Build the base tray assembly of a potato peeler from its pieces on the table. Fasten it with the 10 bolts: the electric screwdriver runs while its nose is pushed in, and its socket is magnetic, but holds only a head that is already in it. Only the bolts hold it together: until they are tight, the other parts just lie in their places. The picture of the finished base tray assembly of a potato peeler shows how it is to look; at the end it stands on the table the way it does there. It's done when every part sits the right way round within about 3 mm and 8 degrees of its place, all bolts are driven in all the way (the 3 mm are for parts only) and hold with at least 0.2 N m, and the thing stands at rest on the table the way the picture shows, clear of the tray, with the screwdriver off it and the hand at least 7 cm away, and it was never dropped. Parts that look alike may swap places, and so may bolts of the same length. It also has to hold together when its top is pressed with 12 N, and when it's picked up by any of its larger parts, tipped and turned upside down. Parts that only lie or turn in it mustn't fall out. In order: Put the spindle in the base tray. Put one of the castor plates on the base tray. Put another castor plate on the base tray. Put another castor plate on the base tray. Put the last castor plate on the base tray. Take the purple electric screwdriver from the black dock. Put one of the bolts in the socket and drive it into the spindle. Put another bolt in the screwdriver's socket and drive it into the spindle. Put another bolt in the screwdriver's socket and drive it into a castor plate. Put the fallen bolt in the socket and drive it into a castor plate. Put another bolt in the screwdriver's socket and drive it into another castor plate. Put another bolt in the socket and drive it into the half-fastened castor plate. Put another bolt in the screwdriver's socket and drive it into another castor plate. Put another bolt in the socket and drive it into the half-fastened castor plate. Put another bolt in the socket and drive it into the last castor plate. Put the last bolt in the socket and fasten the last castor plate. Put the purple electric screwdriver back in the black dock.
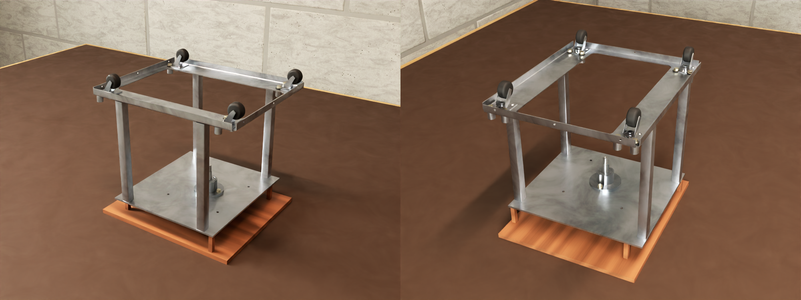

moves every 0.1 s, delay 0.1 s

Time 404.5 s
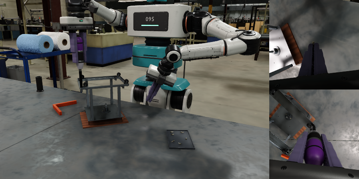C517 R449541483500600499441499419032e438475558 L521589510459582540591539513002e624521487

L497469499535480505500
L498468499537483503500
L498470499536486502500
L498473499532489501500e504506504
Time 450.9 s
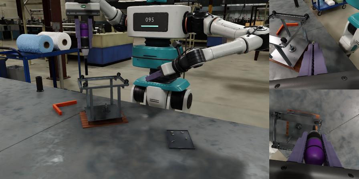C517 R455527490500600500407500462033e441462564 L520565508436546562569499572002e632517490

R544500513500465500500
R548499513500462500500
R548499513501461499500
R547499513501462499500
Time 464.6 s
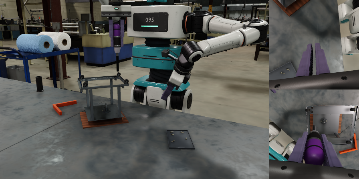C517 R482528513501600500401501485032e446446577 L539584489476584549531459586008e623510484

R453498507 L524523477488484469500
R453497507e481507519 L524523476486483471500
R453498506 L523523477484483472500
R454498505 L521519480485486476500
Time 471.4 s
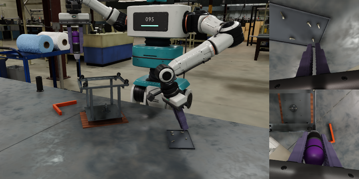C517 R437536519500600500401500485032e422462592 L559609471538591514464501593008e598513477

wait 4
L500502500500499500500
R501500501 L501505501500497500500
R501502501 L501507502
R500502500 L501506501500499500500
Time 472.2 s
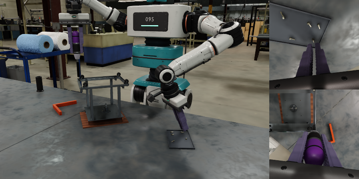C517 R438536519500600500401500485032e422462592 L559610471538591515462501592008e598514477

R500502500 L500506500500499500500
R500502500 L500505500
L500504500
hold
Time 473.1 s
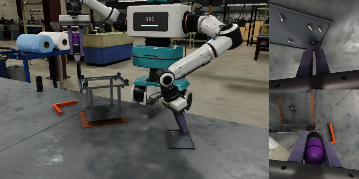C517 R438538519500600500401500485032e422462592 L559613471538591516460501592005e597515477

L501501500
hold
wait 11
R500500500
R500501500
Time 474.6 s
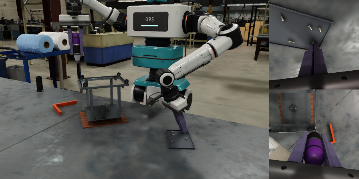C517 R438538519500600500401500485032e422462592 L559613471538591515460501592002e597515477

R500502500
R500502500
hold
hold
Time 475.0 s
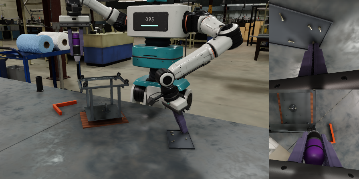C517 R438539519500600500401500485032e422463592 L559613471538591515460501592002e597515477

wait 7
R500500500 L501497501
R500502500 L501491501
R500504500 L498482501501501502500
R500505500 L494475503503503504500
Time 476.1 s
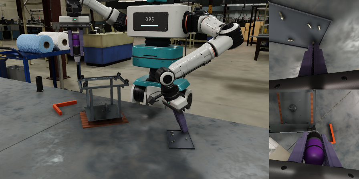C517 R437540519500600500401500485032e421463592 L559611471538591515460501592002e598514477

R500506500 L489474509506507509500
R500507500 L484477517511511515500
L477476523514516522500
R500505500 L471472528517520529500e529494507
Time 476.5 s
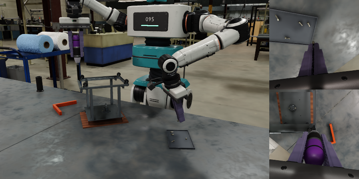C517 R438541519499600500401500485032e421463591 L553599477523595522475483595002e608509478

L467469531516522533500
L466469532514522536500
L467468532511521538500
R500505500 L467465532507520539500
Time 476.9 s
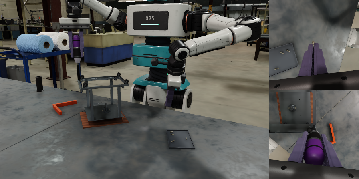C517 R438541519499600500401500485032e421463591 L541588488490591539516463591002e618509481

L469466531504518538500
L471469527502516536500
L476474521501512531500
L482480516500508524500
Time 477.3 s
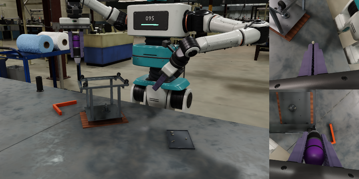C517 R438541519499600500401499485032e421463591 L527573502455572552559480579002e628512487

R499505500 L489486511500505516500
L494491507500503509500
L496495504500502505500
L498498502500501503500
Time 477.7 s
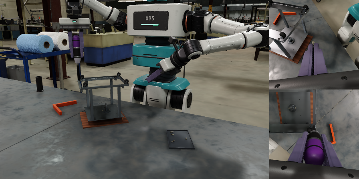C517 R438541519500600500401500485032e421463591 L521565507442558557569498573002e632515490

L499499501
R500505500
hold
hold
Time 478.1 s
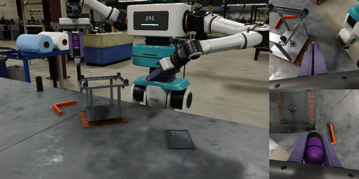C517 R438541519500600500401500485032e421463591 L521565508441557557569500572002e632515490

hold
hold
hold
hold
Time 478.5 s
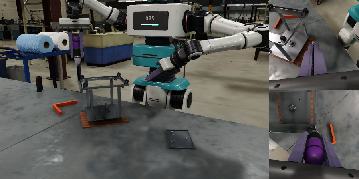C517 R438542519500600500401500485032e421463591 L521565508441557557569500572002e632515490

hold
R500505500
hold
R499505500
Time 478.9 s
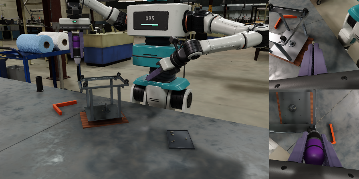C517 R438542519500600500401500485032e421463591 L521565508441557557569499572002e632515490

hold
R500505500
R500505500
hold
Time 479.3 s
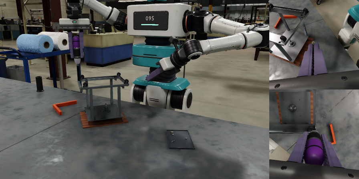C517 R438542519500600500401500485032e421463591 L521565508441557557569500572002e632515490

hold
hold
hold
R500505501
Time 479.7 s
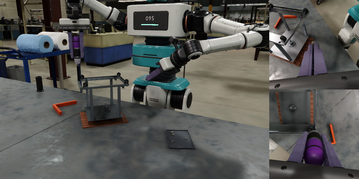C517 R438542519500600500401500484032e421463591 L521565508441557557569500572002e632515490

hold
hold
hold
hold
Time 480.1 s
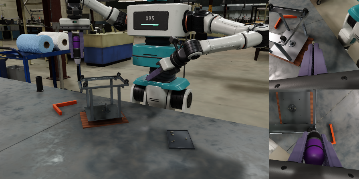C517 R438542519499600500401499484032e421463591 L521565508441557557569499572002e632515490

hold
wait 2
R500502500
R500498500
R500494501
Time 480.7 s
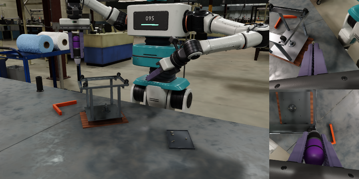C517 R438541519499600500401500485032e421463591 L521565508441557557569499572002e632515490

R500490501
R500481501
R500476500
R503475499500498500500
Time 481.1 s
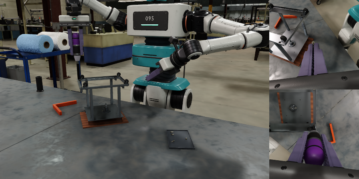C517 R437537519500600500401500485032e421462592 L521565508441557557569499572002e632515490

R507475499500495500500
R516482498500489500500
R525492496500482500500
R535499494500475500500e508495486
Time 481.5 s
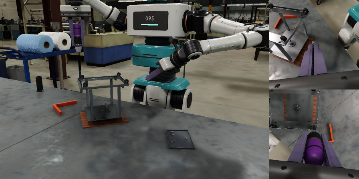C517 R441527519500600500403500476032e423459592 L521565508441557557569499572002e632515490

R543501493500469500500
R548500493500466500500
R550500493500464499500
R550501493500464499500e516499475
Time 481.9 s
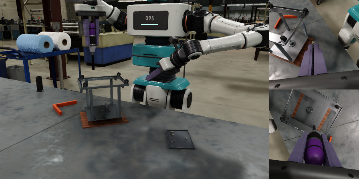C517 R462527515499600500428500430032e429457581 L521565508441557557569499572002e632514490

R550502493500464499500
R550501493500464500500
R549500492500464500500
R550500492500464499500e525502472
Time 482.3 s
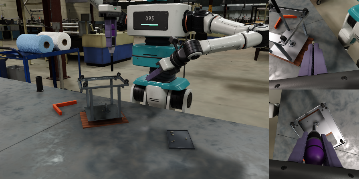C517 R484528512499600500477500403032e438458569 L521565508441557557569499572002e632515490

R551500492500464499500
R549500493500465499500
R545501495500468499500
R536501496499474499500
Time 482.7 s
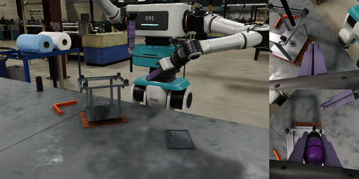C517 R506529509500600501531501405032e451460557 L521565508441557557569499572002e632515490

R527500497499480499500
R518499498500487500500
R510500499500493500500
R506499499500496500500e504498499
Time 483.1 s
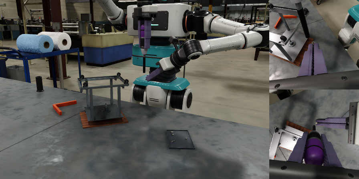C517 R517529508500600500555500417032e457462552 L521565508441557557569499572002e632515490

R503499500500498499500
hold
hold
hold
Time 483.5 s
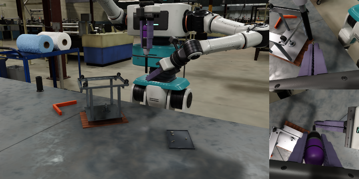C517 R519529508501600500558500418032e457462552 L521565508441557557569499572002e632514490

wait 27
R501500500
R503502501
R504504501
R503504501
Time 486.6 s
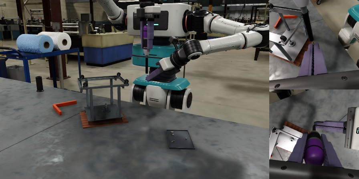C517 R519530508501600500558500418032e457462552 L521565508441557557569499572002e632514490

R501503500
R500503500
R500502500500510501500
R501501501500531501500 L500499500
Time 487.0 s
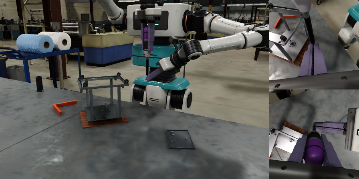C517 R520532508501600500556500417032e458462552 L521565508441557557569499572002e632514490

R501500501500547501500e507485508
R500499501499552500500
R500499501499553500500
R500500501500553500500e509484509
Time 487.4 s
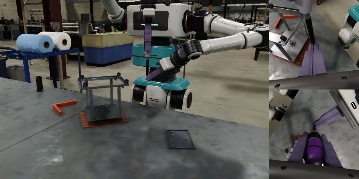C517 R520532509500600500489500401032e460457554 L521565508441557557569499572000e632515490

R500499500501553500500
R500498500500552500500
R500499500500552500500e512484510
R501499501500553500500
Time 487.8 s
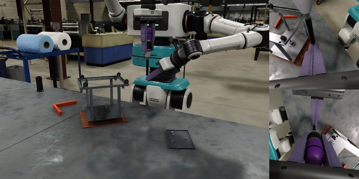C517 R520532509500600500420500440032e465451558 L521565508441557557569499572000e632515490

R501499501500543500500
R501500500500521500500
R500499500
hold
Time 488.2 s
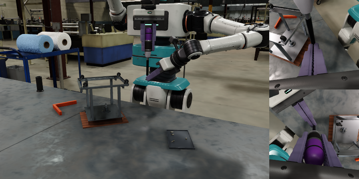C517 R520532509500600500401500485032e470446561 L521565508441557557569499572002e632515490

R500499501500500499500
hold
hold
R501499500
hold
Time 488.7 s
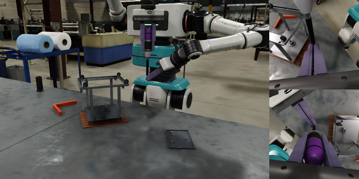C517 R520532509500600500401500485032e469446561 L521565508441557557569499572002e632515490

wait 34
L500500500500500500514
L500501500500500500507
hold
hold
hold
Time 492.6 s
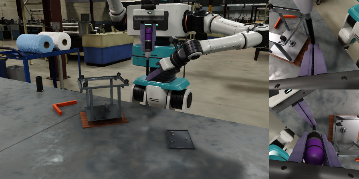C517 R520532509500600500401500485032e469446561 L521565508441557557569499572002e632515490

hold
R500498500
hold
hold
R500496500 L502499498
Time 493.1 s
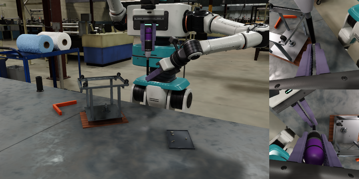C517 R520532509501600501401501485032e469446561 L521565508441557557569499572008e632515490

R500491500 L506498494
R495488500 L510498490501499498500
R488490502 L513501487502497495500
R477494504 L513507484504494489500
